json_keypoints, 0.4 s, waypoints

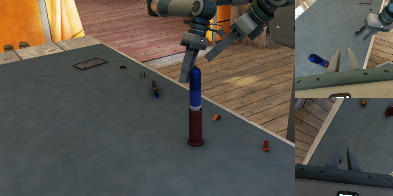R 564 -101 86, 37 4 -93, 83 43 35, 22. L 602 98 239, 36 -61 -70, -87 -50 0, 26. Base. Camera 1250 876 573, -43 -80 -42, -86 50 -6
{"right": {"points": [519.3, -105.0, 197.0, 546.2, -109.9, 78.2, 581.4, -91.5, 93.0]}, "left": {"points": [559.0, 171.9, 323.8, 581.7, 86.7, 239.2, 621.7, 109.8, 239.3]}, "base": [0.0, 0.0, 0.000]}

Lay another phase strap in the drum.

{"right": {"points": [460.0, -17.7, 170.5, 522.1, -27.7, 66.1, 537.7, 9.0, 80.6]}, "left": {"points": [559.9, 175.3, 324.9, 582.5, 90.5, 239.8, 622.5, 113.6, 240.0]}, "base": [-0.2, 0.0, 0.000]}
